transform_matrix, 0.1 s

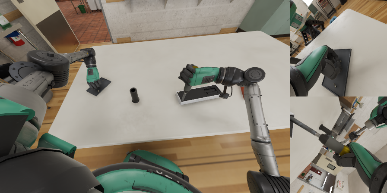R 519 7 199, 63 76 -16, -77 63 -7, 0, tips 35 64 102, 20 36 70, 6 35 69, -9 32 63, -22 32 59. L 436 520 2, -4 -2 -100, 90 44 -4, 0, tips 18 -41 103, 19 -54 105, 6 -43 70, -10 -40 62, -21 -39 56. Base. Head 20 46. Camera 141 27 496, 53 24 -81, 34 -94 -5
right matrix: -0.045 -0.772 0.634 0.519 -0.166 0.632 0.757 0.007 -0.985 -0.071 -0.157 0.199; gripper: 0.000; thumb: 0.035 0.064 0.102; index: 0.020 0.036 0.070; middle: 0.006 0.035 0.069; ring: -0.009 0.032 0.063; little: -0.022 0.032 0.059
left matrix: -0.439 0.898 -0.035 0.436 0.899 0.438 -0.017 0.520 0.000 -0.039 -0.999 0.002; gripper: 0.000; thumb: 0.018 -0.041 0.103; index: 0.019 -0.054 0.105; middle: 0.006 -0.043 0.070; ring: -0.010 -0.040 0.062; little: -0.021 -0.039 0.056
base: 0.000 0.000 0.000
head: 0.347 0.803

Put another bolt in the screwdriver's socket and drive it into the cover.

right matrix: 0.001 -0.766 0.642 0.511 -0.243 0.623 0.744 0.020 -0.970 -0.157 -0.186 0.195; thumb: 0.034 0.066 0.101; index: 0.022 0.044 0.056; middle: 0.005 0.045 0.057; ring: -0.011 0.044 0.054; little: -0.021 0.039 0.047
left matrix: -0.438 0.899 -0.036 0.436 0.899 0.437 -0.017 0.520 0.001 -0.039 -0.999 0.002; gripper: 0.001; thumb: 0.017 -0.035 0.107; index: 0.018 -0.059 0.108; middle: 0.006 -0.043 0.073; ring: -0.010 -0.040 0.065; little: -0.021 -0.039 0.059
